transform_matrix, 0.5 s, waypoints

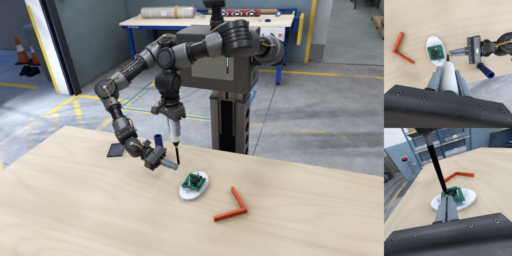R 502 -33 82, 0 97 -25, 100 0 -2, 2. L 501 -13 265, 0 0 -100, -42 -91 0, 30. Base. Camera 1323 507 865, -75 -40 -52, -43 90 -7
right matrix: 0.022 1.000 -0.003 0.502 0.248 -0.003 0.969 -0.033 0.969 -0.022 -0.248 0.082; gripper: 0.002
left matrix: 0.907 -0.421 -0.004 0.501 -0.421 -0.907 0.003 -0.013 -0.005 -0.001 -1.000 0.265; gripper: 0.030
base: 0.000 0.000 0.000

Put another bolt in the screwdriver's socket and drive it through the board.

right matrix: 0.004 1.000 -0.001 0.502 0.244 0.000 0.970 -0.026 0.970 -0.004 -0.244 0.082; gripper: 0.000
left matrix: 0.907 -0.421 -0.004 0.501 -0.421 -0.907 0.003 -0.013 -0.004 -0.001 -1.000 0.267; gripper: 0.020
